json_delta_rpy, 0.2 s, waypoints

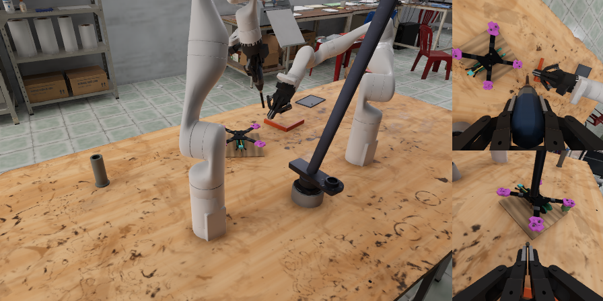R 427 -208 840, -18 75 -64, 94 32 12, 2. L 391 -88 1048, 9 -33 -94, 44 -83 33, 34. Camera -542 664 1433, 72 -47 -52, -55 -84 0

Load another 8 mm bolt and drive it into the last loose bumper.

{"right": {"position": {"x": 1.5, "y": -0.5, "z": -0.1}, "rotation": {"roll": 1.9, "pitch": -6.1, "yaw": 0.9}, "grip": 0.00}, "left": {"position": {"x": 8.0, "y": -32.5, "z": -12.7}, "rotation": {"roll": 4.0, "pitch": 2.1, "yaw": 5.1}, "grip": 0.28}}
